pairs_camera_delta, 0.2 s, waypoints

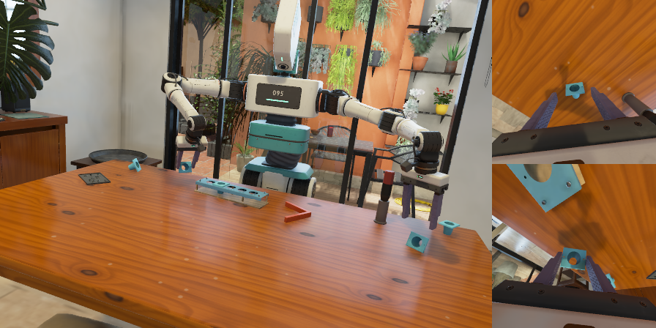R -275 6 1655, -29 67 69, -91 3 -42, 60. L 554 178 1165, 3 95 32, -55 -25 80, 84. Base. Camera 500, 10 -97 -23

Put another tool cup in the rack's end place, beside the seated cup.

R: position x=+61 y=-17 z=-56 rotation rx=-19.2 ry=-8.1 rz=-30.1 grip=-5 | L: position x=+0 y=+0 z=+1 | base forward=+0 left=+0 turn_left=+0.0
